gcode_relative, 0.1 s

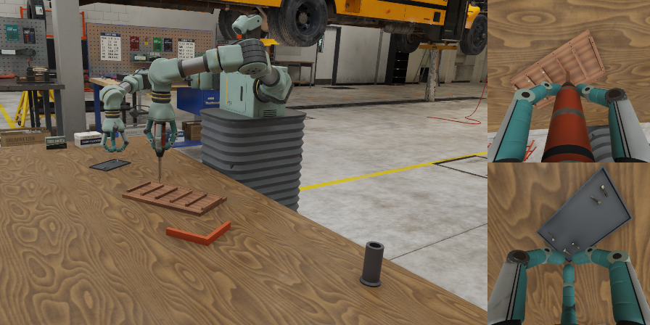R 560 -241 48, 0 5 -100, 76 -65 -4, 13, tips 0 -15 133, 13 7 132, -13 7 132. L 559 261 181, 1 -7 -100, 49 -87 6, 25, tips 0 21 145, 18 -10 145, -18 -10 145. Base. Camera 1074 1505 502, -54 -80 -27, -83 55 4

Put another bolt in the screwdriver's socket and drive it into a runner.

T1 G91 G1 X0.3 Y-0.3 Z-1.0 A0.0 B-0.2 C0.2 S13.1
T2 G91 G1 X1.1 Y1.3 Z-6.5 A0.0 B0.0 C0.0 S10.5
